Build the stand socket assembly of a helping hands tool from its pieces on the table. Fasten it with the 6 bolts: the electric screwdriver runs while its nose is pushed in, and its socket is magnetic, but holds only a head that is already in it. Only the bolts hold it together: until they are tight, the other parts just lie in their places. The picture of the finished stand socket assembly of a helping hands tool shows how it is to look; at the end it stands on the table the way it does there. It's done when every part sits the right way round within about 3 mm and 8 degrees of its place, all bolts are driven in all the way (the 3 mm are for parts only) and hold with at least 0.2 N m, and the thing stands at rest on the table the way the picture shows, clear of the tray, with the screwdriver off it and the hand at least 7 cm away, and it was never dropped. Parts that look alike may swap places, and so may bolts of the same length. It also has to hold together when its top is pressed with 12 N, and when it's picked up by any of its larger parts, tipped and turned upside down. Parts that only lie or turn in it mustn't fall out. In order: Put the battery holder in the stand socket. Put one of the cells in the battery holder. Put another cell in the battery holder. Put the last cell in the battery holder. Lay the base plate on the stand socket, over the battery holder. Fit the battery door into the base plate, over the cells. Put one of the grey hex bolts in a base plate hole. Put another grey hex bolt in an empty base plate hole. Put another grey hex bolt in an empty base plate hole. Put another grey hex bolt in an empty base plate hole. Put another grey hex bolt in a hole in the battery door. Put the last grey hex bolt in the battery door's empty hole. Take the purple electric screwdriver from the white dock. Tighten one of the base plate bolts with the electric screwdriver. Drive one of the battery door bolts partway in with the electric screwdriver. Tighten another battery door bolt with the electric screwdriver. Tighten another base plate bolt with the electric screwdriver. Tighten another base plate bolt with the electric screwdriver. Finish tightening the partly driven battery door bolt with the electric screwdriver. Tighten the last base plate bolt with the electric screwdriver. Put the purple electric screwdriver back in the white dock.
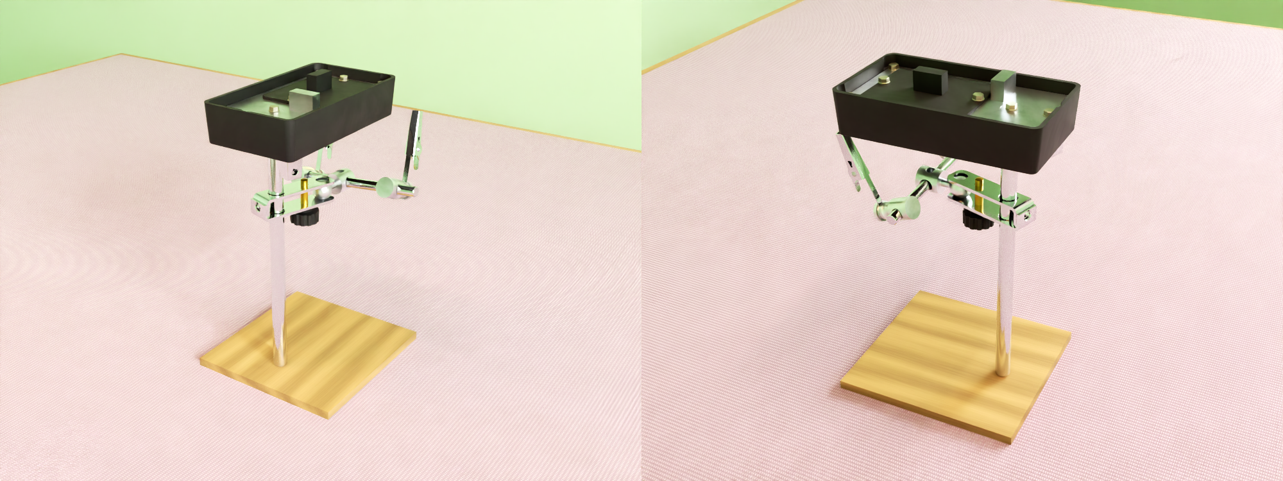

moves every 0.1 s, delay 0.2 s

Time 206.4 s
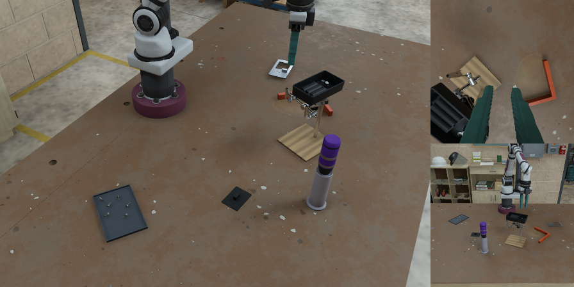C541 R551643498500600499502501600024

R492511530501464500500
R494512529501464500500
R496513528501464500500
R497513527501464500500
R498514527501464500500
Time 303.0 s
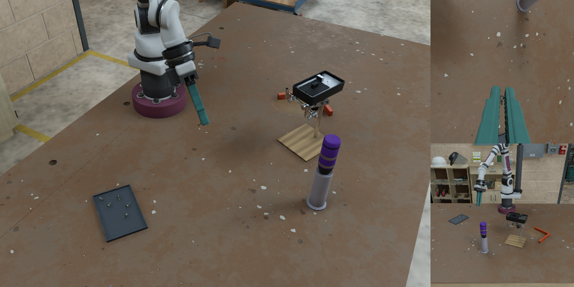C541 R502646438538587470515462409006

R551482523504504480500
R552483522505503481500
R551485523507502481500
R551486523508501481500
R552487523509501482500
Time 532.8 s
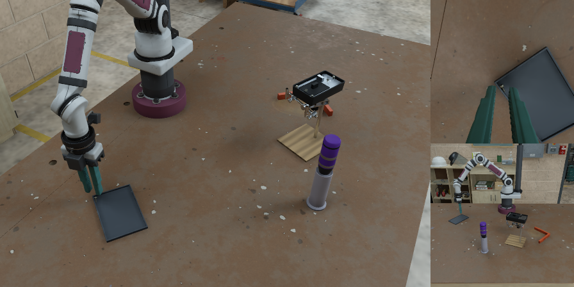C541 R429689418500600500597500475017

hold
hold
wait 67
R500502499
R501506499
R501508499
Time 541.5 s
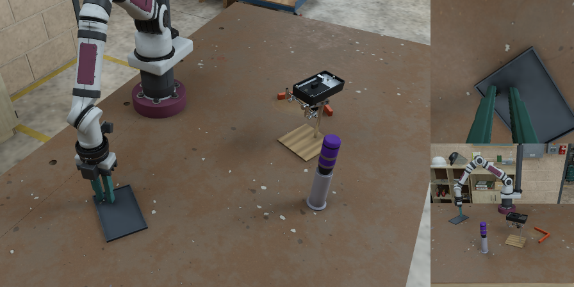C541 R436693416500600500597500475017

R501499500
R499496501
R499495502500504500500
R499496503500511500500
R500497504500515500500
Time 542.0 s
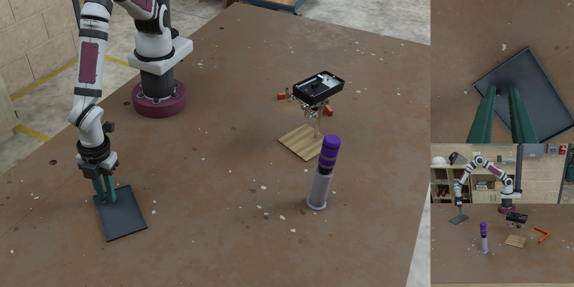C541 R436692417500600500596500473017

R500498504500516500500
R500498504500512500500
R500499502500506500500
hold
hold
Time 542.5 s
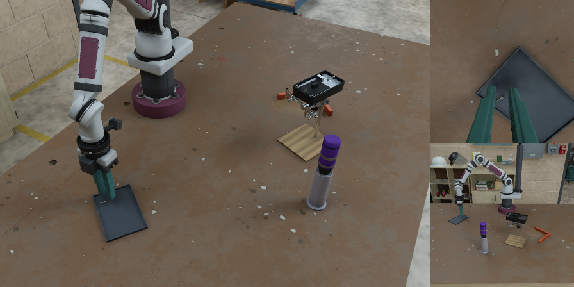C541 R437690418500600500588500452017

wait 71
R500499500500501500500
R500496500500506500500
R500493499500512500500
R500493498500518500500
R500495497500524500500
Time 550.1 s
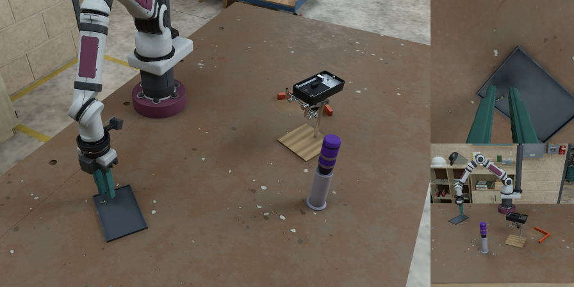C541 R437689418500600500585500447017

R501497497500528500500
R501499497500529500500
R501500496500527500500
R500501496500524500500
R500502497500521500500
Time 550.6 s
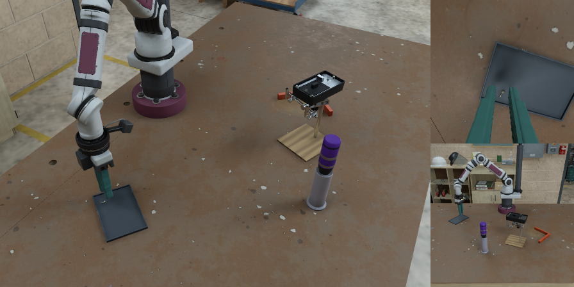C541 R437688417500600500553500415017

R500502499500518500500
R500505499500512500500
R500508499500506500500
R500507500
R500503500
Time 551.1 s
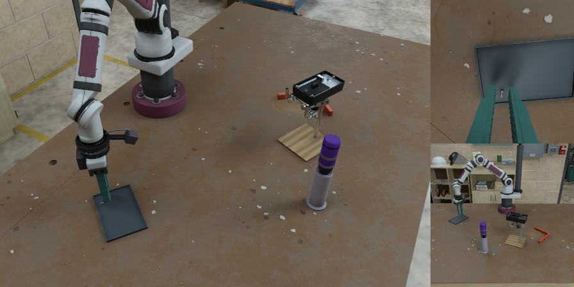C541 R438689415500600501524501403017

hold
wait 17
R500500500500501500500
hold
hold
hold
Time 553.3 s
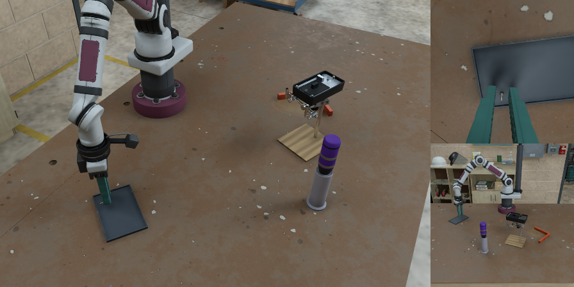C541 R438691415500600501522501403017

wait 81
R500501500500499500495
R500504500500497500500
R500506501500496500500
R500506501500496500500
R500505500
R500505500
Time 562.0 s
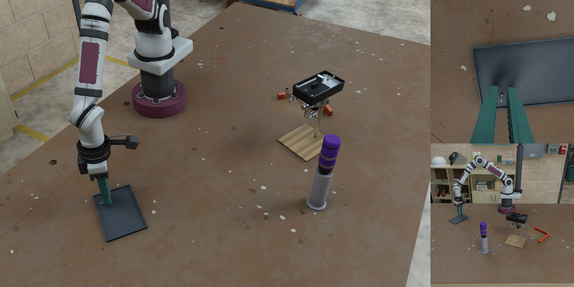C541 R438692415500600501526501404012

R500504500
hold
R500500500500500500496
hold
R500500500500500500496
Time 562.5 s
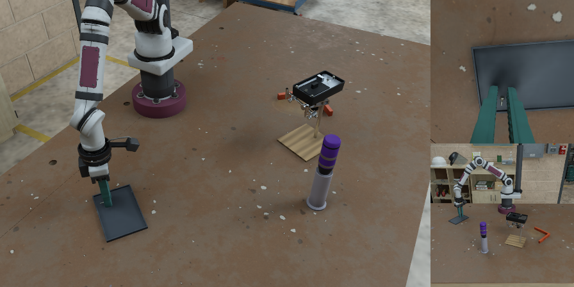C541 R438694415500600501528501404012

R500500500500500500497
hold
hold
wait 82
R501498500
R502488500500500499500
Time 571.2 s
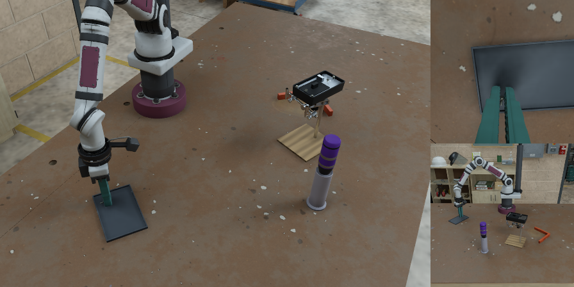C541 R438694415500600501528501404006

R505476502
R514467505500498497500
R525464509500497494500
R534465514501496491500
R540468518501495490500
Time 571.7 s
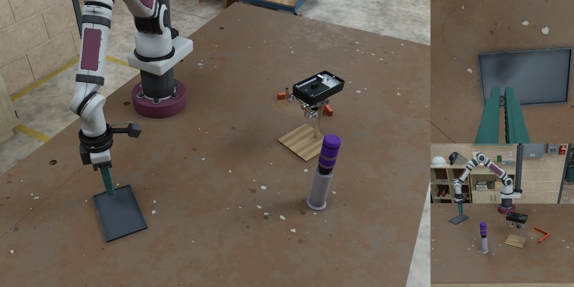C541 R443681418504600500530499404006

R544470520502495488500
R546472521503494487500
R546473522504494486500
R547473523504494486500
R548474524505493485500
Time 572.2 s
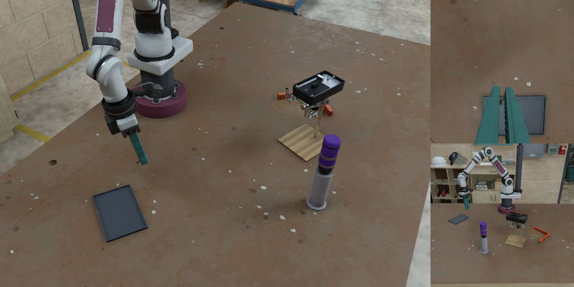C541 R466665428524597504538494408006

R549475524506493485500
R549475524506492484500
R549475524507492484500
R549476523508492484500
R550477521509492484500
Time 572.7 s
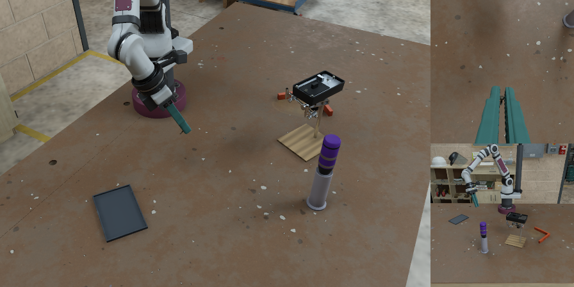C541 R491652440546587517548492412006

R551478520510491484500
R551480520510491485500
R552482519511492486500
R553484519511492487500
R552485520511492488500
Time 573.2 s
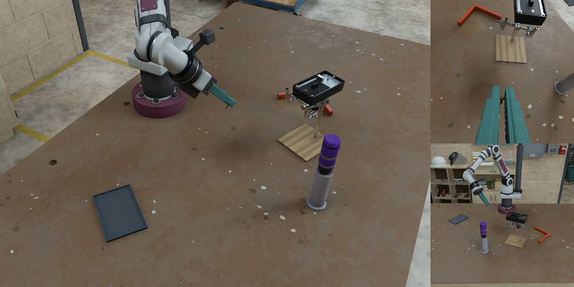C541 R517641451561569538559493419006

R552486520511493489500
R552488520511493489500
R552489520511493490500
R551491521510494491500
R550493522510494492500
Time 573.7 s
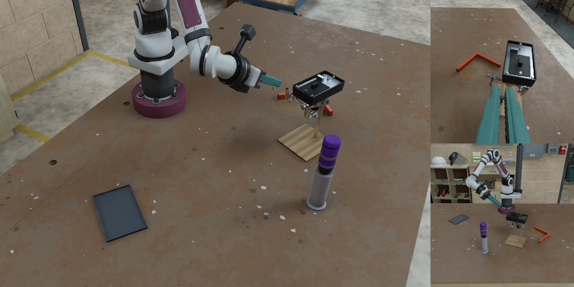C541 R544634461565549559569496427006

R547496522509495493500
R543499521509495493500
R536502518507496494500
R528507515506497496500
R517512509
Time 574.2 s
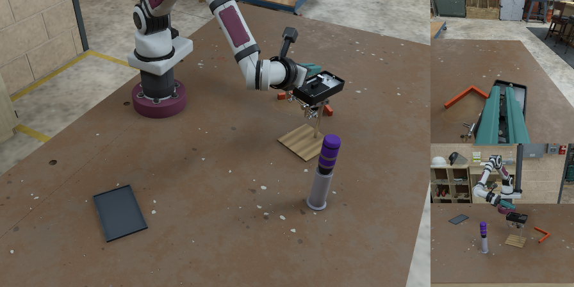C541 R566632472562531572576499435006

R508515504502500499500
R503511501
hold
hold
hold
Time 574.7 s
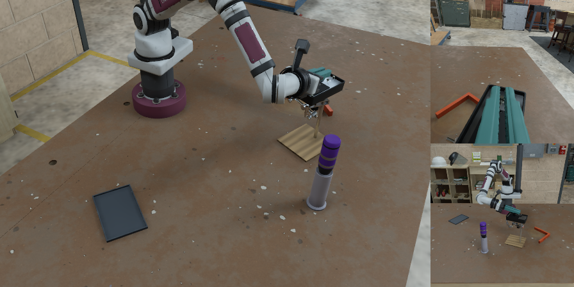C541 R571637475562527574577500436006

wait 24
R500502500
R500505500
R501507500
R501506500
R500504500
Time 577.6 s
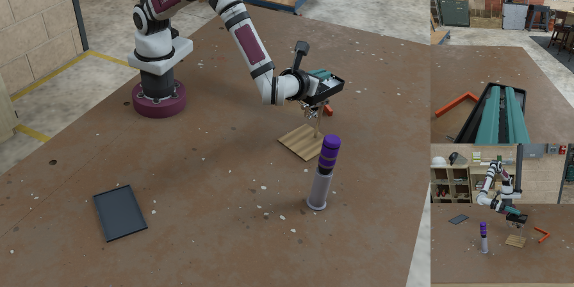C541 R571639475562527574577500436006

R500503500
hold
R500502500
hold
R500502500
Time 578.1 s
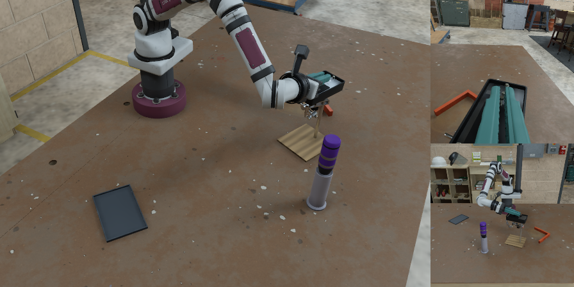C541 R571640475562527574577500436006

hold
hold
hold
hold
hold
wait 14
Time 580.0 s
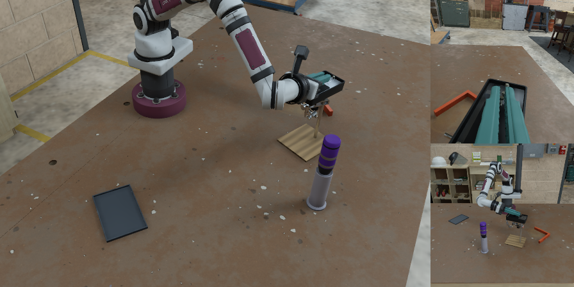C541 R571640475562527574577500436006

hold
hold
hold
hold
R500501500
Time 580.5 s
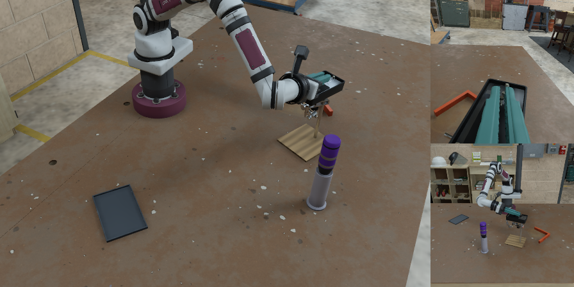C541 R571640475562527574577500436006

hold
R500500499
hold
R500501499
hold
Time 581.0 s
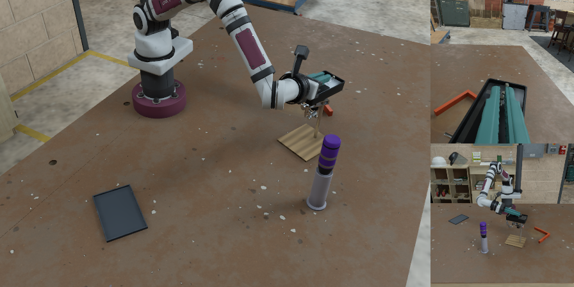C541 R571640475562527574577500436006

hold
hold
R500500501
hold
hold
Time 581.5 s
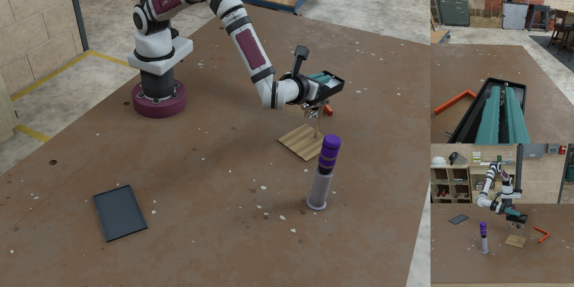C541 R571641475562528574577500436006

R499500500
hold
R500501500
hold
hold
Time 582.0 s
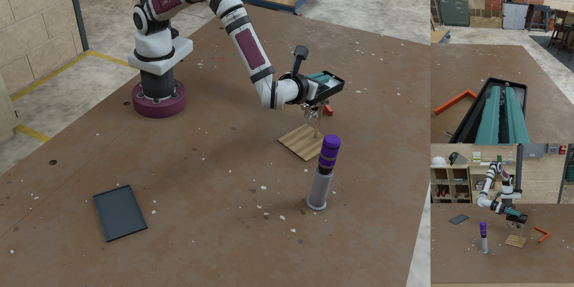C541 R571641475562528574577500436006

hold
hold
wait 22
R500500501
hold
hold
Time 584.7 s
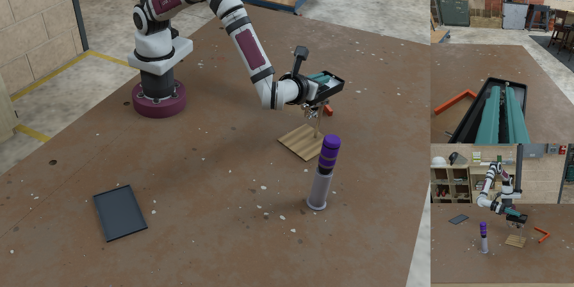C541 R571641475562528574577500436006

hold
hold
hold
hold
hold
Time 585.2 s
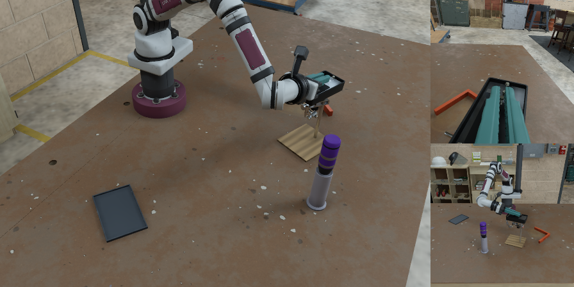C541 R571641475562528574577500436006

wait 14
R500500500500500500505
hold
hold
hold
hold
hold
hold
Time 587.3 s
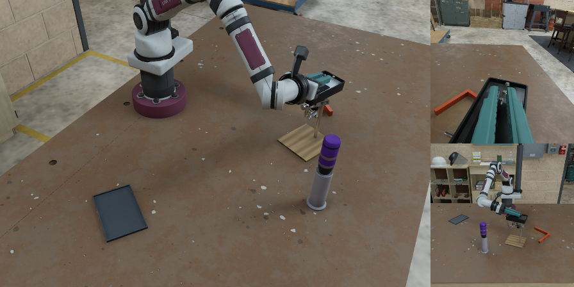C541 R571641475562528574577500436011

hold
hold
hold
hold
hold
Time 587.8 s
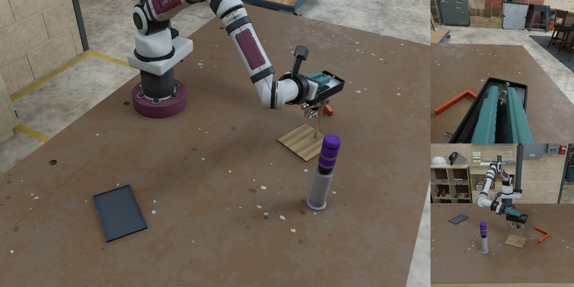C541 R571641475562528574577500436011

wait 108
R500495500
R500485499500501500500
R494478493498506503540
R484478483496513508540
R476485474495521511540
R470494469494527512529
R467502465494531512500
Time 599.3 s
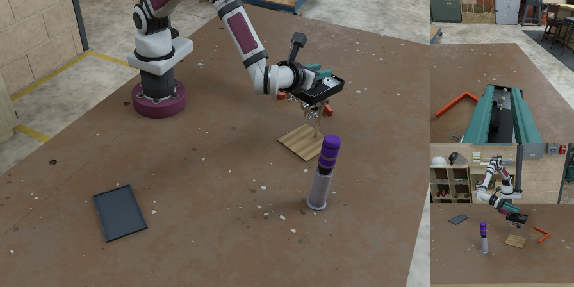C541 R567632470569535564568502426037

R469508463495532510500
R475514459496533507500
R483518454497533504500
R490521451497531502500
R497523450498527500500
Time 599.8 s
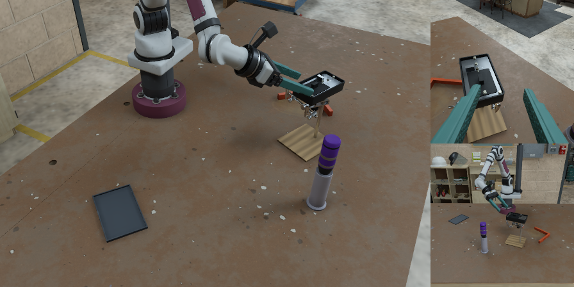C541 R553636451585550515516503401058

R503524452498523499500
R506524457498518498500
R506524464498514498500
R505524472498511498500
R504523480498507499500
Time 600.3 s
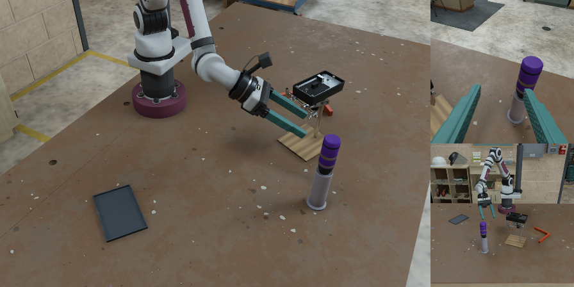C541 R553647427585548480476501403058

R502522488499504499500
R501516494
R501508498499502500500
hold
R500501500
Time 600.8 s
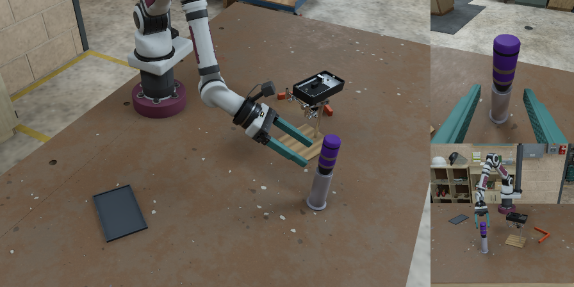C541 R555657419584546472468500405058

hold
hold
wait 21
R502500499
R508499497
R514499495
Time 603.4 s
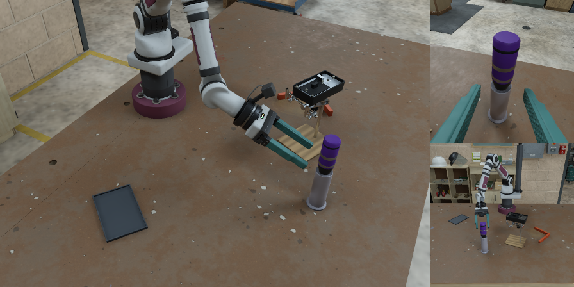C541 R555658419584546470467499406058

R519499494
R521500493
R520500493
R518500494
R514500495
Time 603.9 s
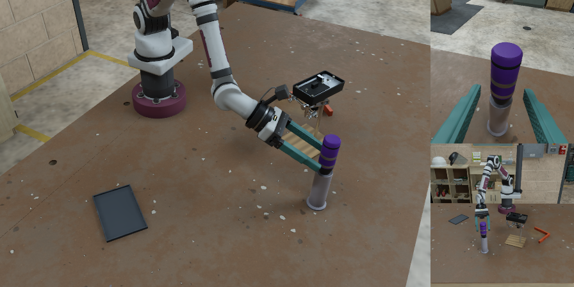C541 R565658416584546471467500406058

R509500497
R505499499
hold
hold
R500500500500500500460
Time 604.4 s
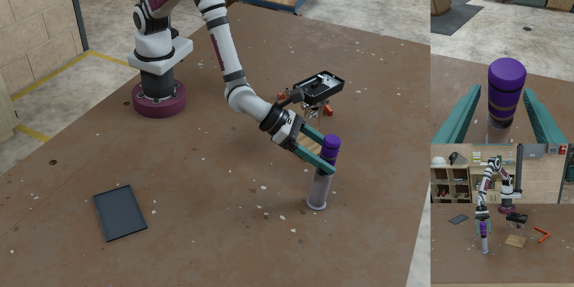C541 R569657414584546471467500406058

R500500500500500500460
R500500500500500500460
R500500500500500500460
R500501500500500500490
R500501500500500500490
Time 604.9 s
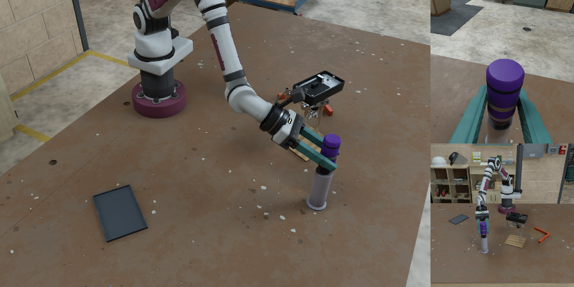C541 R569657414584546470467499406037

R500501500500500500490
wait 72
R500498500
R500487500
R500474500
R499462500
R500455499
R500453499
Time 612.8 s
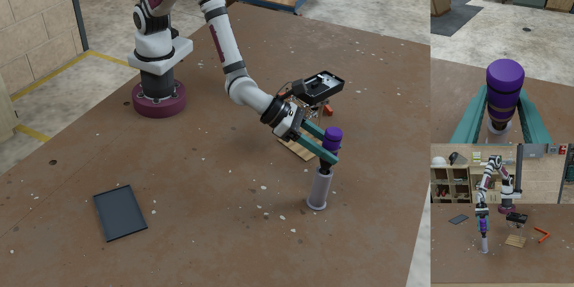C541 R569646414583547471467500406037

R500453500
R500453503500499499500
R503454507500498499500
R507458517500496500500
R510463528500493500500
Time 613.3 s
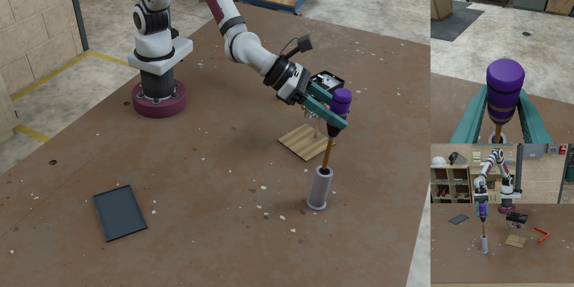C541 R569624416584546472468500405037

R513470535500491499500
R515475539501491499500
R515478541501490500500
R515480543500489500500
R515482544500488500500
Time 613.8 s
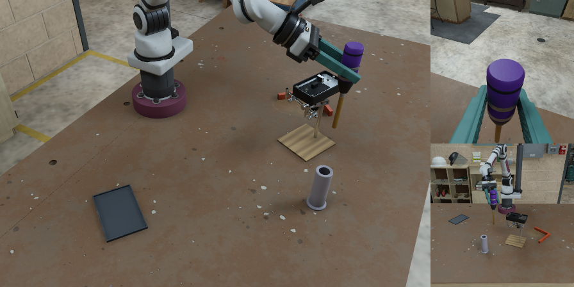C541 R575609434587547484482500402037

R514485546501488500500
R512487547501488499500
R510489547500488499500
R507491547500488500500
R504494546501488500500
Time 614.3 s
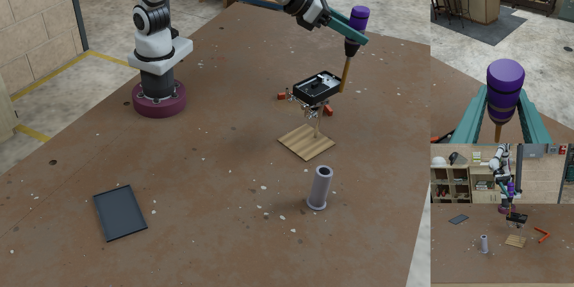C541 R582601458589546502502500400037

R501498543501489500500
R499502535501491499500
R499509524501494500500
R499512513500496500500
R499510505
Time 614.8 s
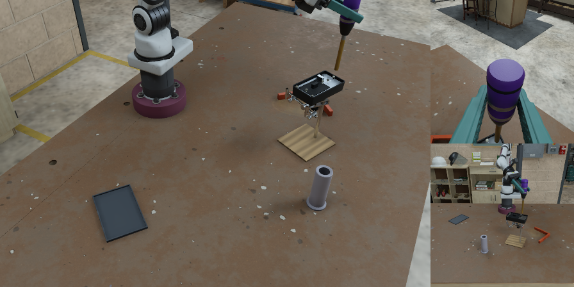C541 R582601477587546516518501402037

R499506502
R500503500
hold
R500500500
hold
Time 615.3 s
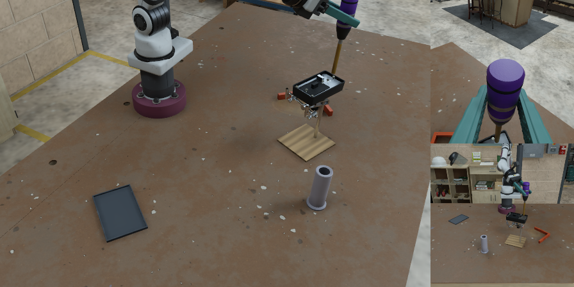C541 R582604479587546517519501402037

hold
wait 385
R498500500
R497502499
R496503498
R496503498
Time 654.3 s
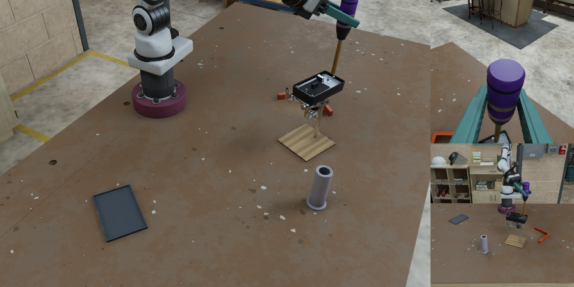C541 R582604479587546517519500402037

R496503499
R496503499
R497504499
R498503499
R499503500
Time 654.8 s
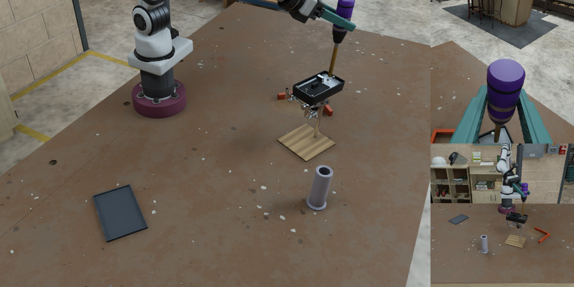C541 R580606478587546517519500402037

R500503500
R500503500
R500502500
R499502500
R500503500
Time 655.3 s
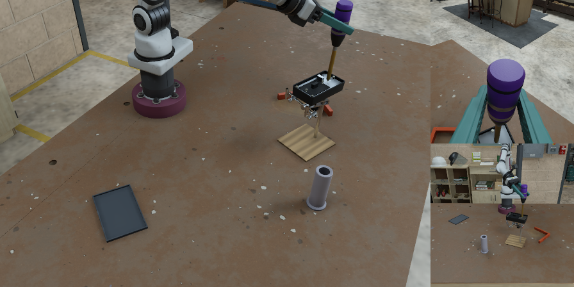C541 R580608477587546517519500402037

R500503500
R500503501
hold
R499502500
R500503499
